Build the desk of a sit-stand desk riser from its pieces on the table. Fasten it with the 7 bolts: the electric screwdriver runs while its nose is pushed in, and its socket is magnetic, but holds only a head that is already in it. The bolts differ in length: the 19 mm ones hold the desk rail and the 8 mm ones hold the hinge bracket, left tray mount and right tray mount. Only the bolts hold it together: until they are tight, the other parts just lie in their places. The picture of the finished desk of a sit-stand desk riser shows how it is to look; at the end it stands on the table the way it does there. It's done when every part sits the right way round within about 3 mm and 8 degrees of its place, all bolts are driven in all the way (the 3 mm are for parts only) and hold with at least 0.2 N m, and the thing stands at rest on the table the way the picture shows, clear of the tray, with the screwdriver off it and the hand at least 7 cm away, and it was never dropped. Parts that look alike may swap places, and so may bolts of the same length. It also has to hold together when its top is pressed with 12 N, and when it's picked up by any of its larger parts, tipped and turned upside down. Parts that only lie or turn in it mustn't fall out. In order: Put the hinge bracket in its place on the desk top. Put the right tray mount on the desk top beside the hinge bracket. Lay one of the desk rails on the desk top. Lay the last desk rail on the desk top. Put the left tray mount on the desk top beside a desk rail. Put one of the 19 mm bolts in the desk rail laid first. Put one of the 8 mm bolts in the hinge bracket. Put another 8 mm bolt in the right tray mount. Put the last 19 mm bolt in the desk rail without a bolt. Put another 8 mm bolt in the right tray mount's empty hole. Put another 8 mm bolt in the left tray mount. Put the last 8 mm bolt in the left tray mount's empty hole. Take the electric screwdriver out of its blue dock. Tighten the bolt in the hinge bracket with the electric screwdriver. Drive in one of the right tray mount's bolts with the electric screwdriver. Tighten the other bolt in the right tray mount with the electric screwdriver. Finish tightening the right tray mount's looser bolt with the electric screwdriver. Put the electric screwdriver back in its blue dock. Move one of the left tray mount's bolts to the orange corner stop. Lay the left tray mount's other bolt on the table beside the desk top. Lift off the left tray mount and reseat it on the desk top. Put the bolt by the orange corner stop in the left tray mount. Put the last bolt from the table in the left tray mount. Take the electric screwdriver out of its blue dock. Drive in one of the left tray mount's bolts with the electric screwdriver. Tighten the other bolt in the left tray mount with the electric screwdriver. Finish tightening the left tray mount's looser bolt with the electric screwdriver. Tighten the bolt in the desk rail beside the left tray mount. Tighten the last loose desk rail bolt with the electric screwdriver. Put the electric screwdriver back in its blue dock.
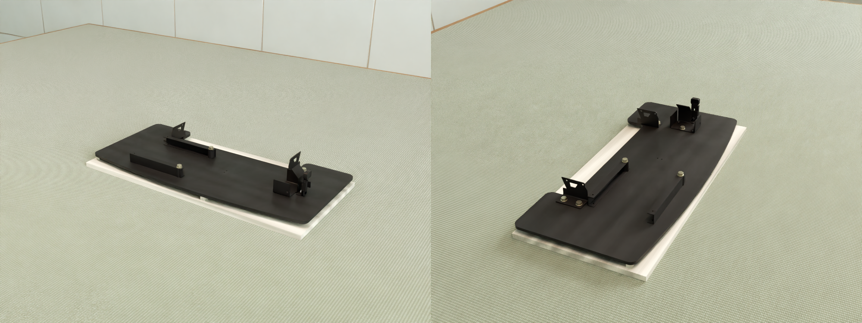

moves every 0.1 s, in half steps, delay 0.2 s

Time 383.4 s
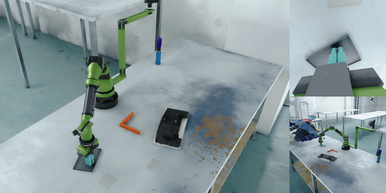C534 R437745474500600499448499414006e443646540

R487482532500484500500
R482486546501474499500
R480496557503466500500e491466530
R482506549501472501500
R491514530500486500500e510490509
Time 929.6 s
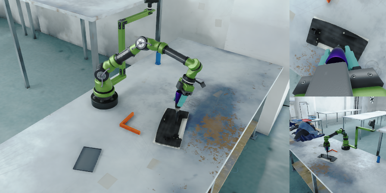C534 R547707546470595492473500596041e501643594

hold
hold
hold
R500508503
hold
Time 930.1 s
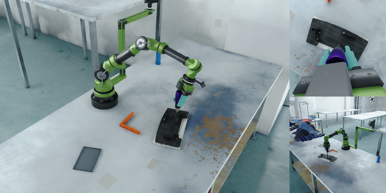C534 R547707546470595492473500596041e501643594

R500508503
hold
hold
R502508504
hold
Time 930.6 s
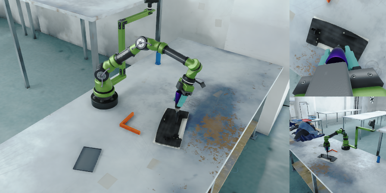C534 R547707546470595492473500596041e501643594

R500510503
hold
hold
hold
hold
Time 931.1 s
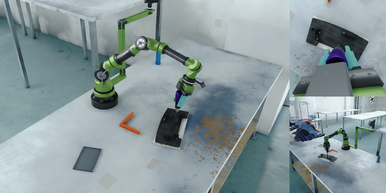C534 R547707546470595492473500596041e501643594

hold
R500510503
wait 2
R500508500
R499506499
R499504499
R499502499
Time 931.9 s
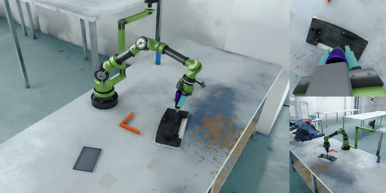C534 R547707545470595492473500596041e501643594

R500500500
R500500500
hold
hold
hold
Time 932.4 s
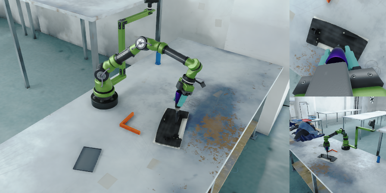C534 R547706545470595492473499596041e501643594

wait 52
R500504500
R500504506494500503500
R505506513487500505500
R507506522480500506500
R508506527476500508500
R508506529473500508500
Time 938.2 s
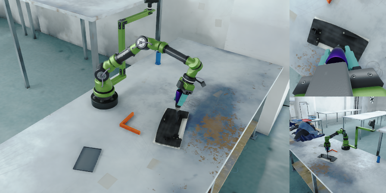C534 R548707547468594486473505596041e501643596

R508508529473500508500
R508510527475500510500
R507512525476500508500
R507510522478500507500
R505508518483500506500
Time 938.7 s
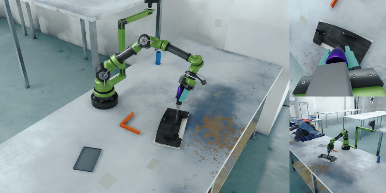C534 R550708555461585464471526592041e504646608

R500500508492500503500
R494490500500500500500
R480478495508502497500
R466470490515502495500
R460466482525500493500
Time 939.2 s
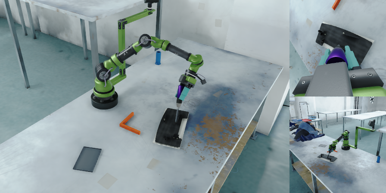C534 R550708558459580457470533590041e504648614

R455466475532500492500
R454470474534500490500
R455474475532500489500
R460476479527500492500
R465480484520500494500
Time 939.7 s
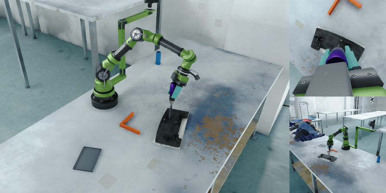C534 R538700553466592481473510596041e494635606

R476488494511500497500
R487492499
R496496502
R497498500
hold
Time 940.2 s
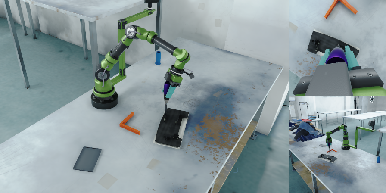C534 R531696550470595493473499596041e487629600

hold
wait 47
R500504500
R499512501
R499526501
R500534500
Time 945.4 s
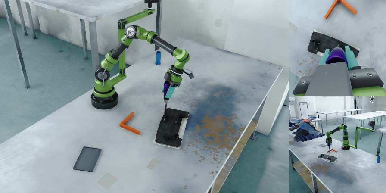C534 R531696550470595492473499596041e487629600

R500528500
R500514500
R500506500
R500502500
R500502500
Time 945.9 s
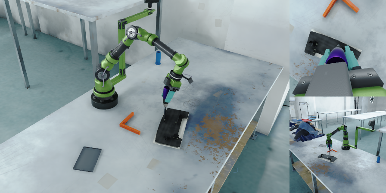C534 R531704550470595492473499596041e488630601

hold
hold
R501500501
hold
hold
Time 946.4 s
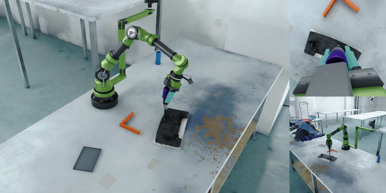C534 R531704550470595492473499596041e489630601

hold
R501498501
hold
hold
hold
hold
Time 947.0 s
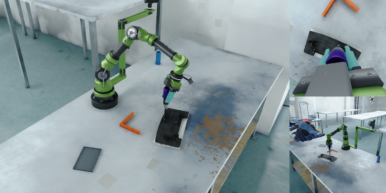C534 R531704551470595492473499596041e489631601

R500500497
hold
R500500500
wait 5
Re495496490
hold
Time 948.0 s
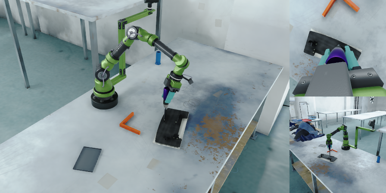C534 R531705550470595493473499596041e489631601

hold
R500504500
R500506500
R500510500
R500512500
hold
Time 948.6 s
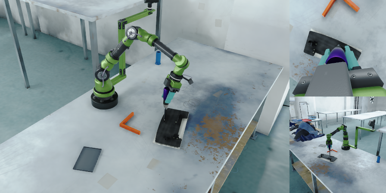C534 R531705550470595493473499596041e488630599

hold
hold
hold
R500508500
hold
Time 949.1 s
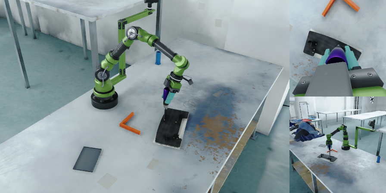C534 R531706550470595493473499596041e489630599

hold
hold
hold
R500508500
hold
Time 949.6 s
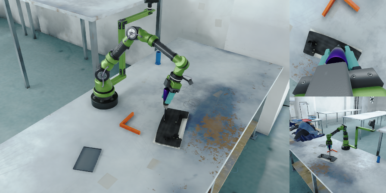C534 R531706550470595493473499596041e489630599

hold
hold
hold
hold
hold
